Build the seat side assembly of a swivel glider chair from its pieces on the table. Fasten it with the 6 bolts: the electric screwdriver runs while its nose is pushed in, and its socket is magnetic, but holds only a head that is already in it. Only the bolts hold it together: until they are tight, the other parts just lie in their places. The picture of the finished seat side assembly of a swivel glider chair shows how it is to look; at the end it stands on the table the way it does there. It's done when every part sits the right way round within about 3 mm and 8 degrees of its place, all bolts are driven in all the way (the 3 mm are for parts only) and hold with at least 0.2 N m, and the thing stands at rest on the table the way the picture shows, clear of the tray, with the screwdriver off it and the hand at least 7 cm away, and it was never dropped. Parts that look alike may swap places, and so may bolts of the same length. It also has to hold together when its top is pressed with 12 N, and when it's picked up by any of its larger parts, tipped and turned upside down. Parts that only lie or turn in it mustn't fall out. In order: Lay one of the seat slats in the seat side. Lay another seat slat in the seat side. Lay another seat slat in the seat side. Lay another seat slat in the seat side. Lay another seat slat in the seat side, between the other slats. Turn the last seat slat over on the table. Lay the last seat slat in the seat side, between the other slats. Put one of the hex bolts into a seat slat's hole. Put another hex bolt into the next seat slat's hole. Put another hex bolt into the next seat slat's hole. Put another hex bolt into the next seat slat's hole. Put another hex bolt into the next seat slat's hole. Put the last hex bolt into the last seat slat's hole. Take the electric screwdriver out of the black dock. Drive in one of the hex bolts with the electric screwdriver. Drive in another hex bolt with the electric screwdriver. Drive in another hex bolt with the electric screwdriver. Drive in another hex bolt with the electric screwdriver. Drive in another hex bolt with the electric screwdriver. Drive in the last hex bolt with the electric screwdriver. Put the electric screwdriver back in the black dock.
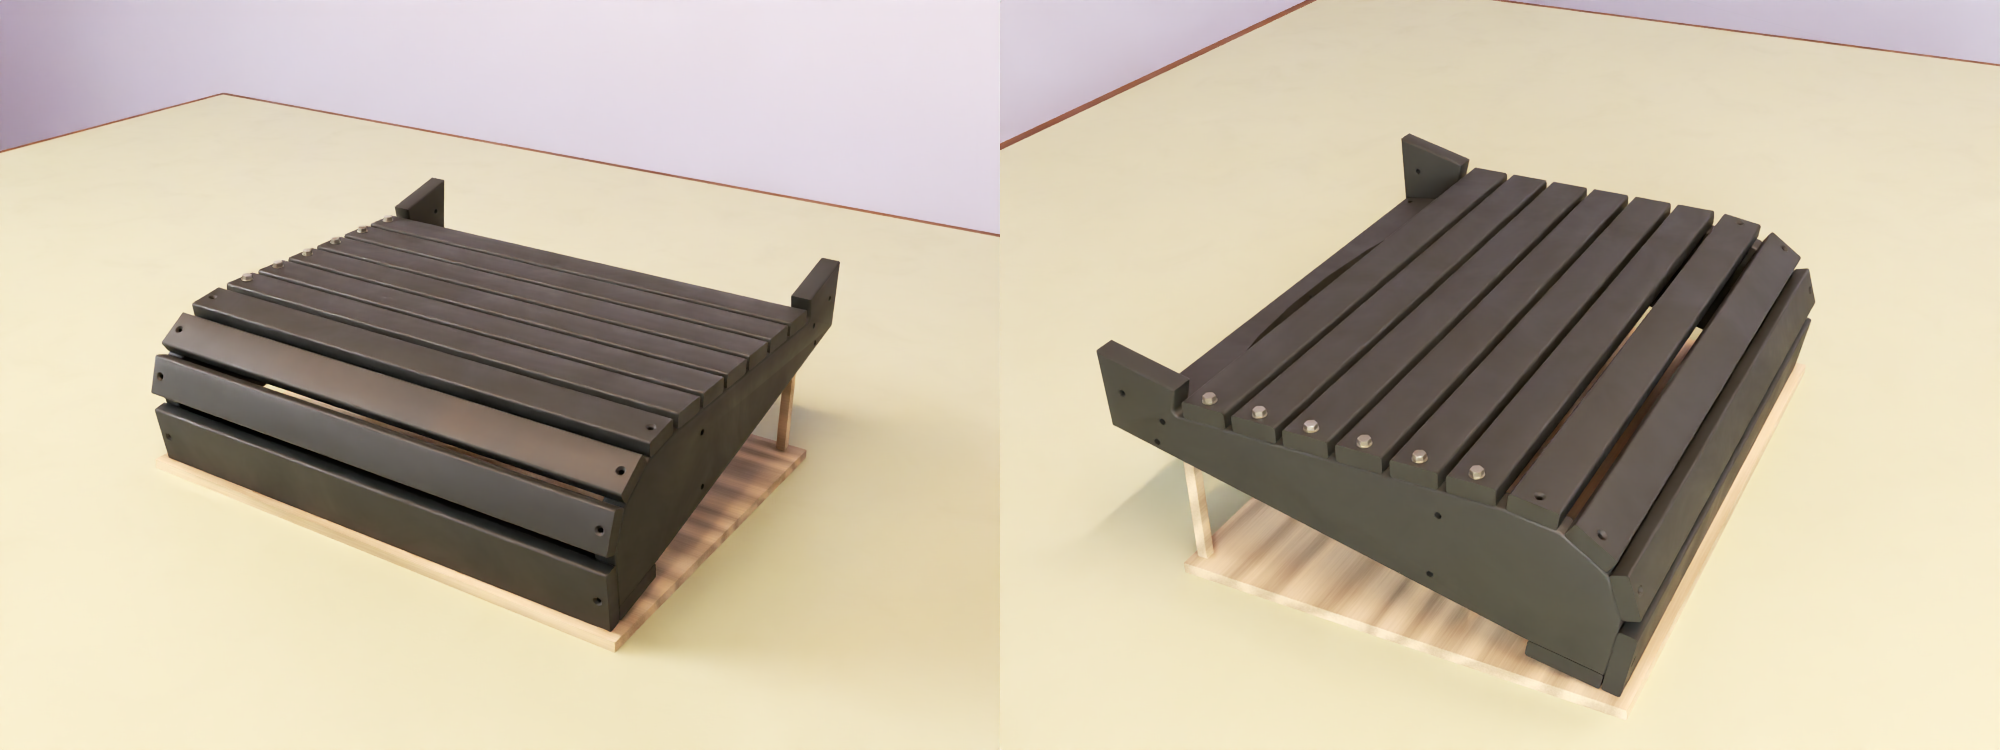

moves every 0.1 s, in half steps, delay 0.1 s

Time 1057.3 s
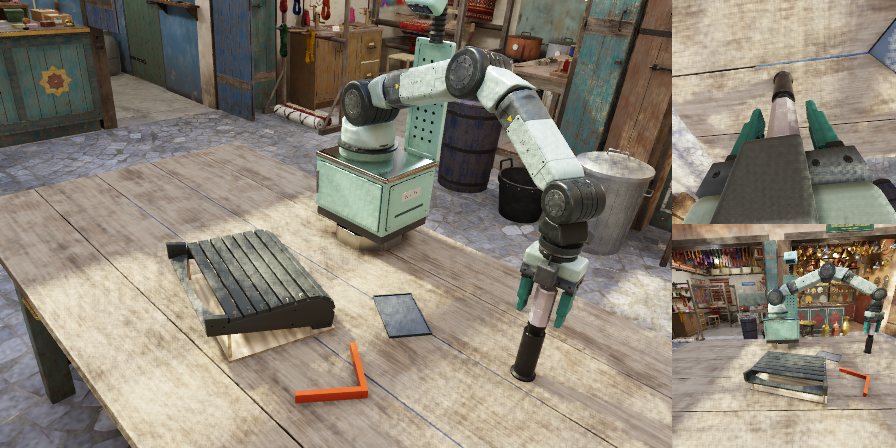C527 R601642441500600500426500567060e573549509

hold
hold
R500500500500500500460
R500500500500500500460
R500500500500500500460
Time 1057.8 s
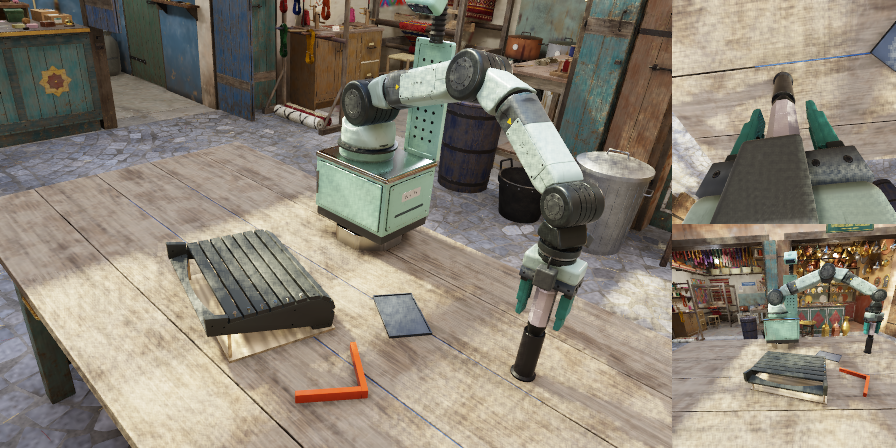C527 R601644441500600500425500567060e573549509

R500500500500500500460
R500500500500500500462
R500500500
hold
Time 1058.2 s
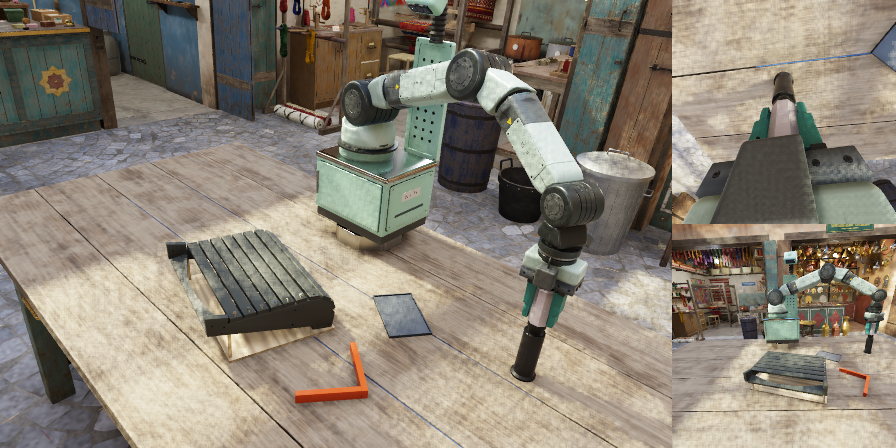C527 R601644440500600500425500567035e573549509

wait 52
R500494500
R500478500
R500456500
R500434498
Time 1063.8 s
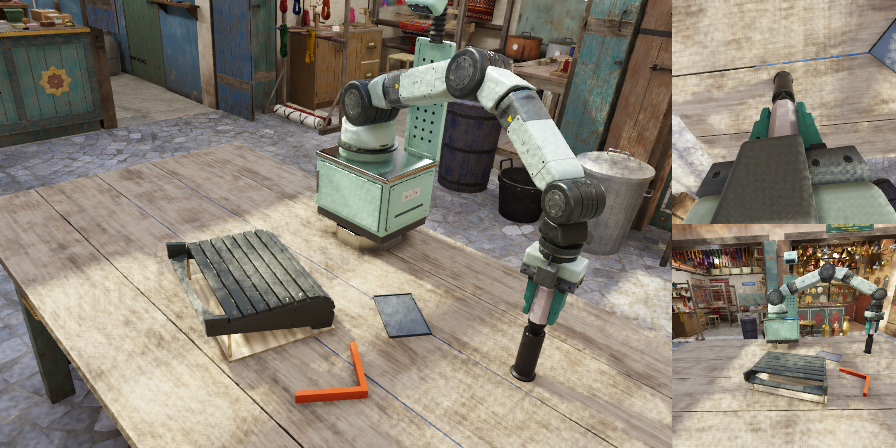C527 R601641440500600500425500567035e573549509

R500426498
R500424498
R500426498
R500426498
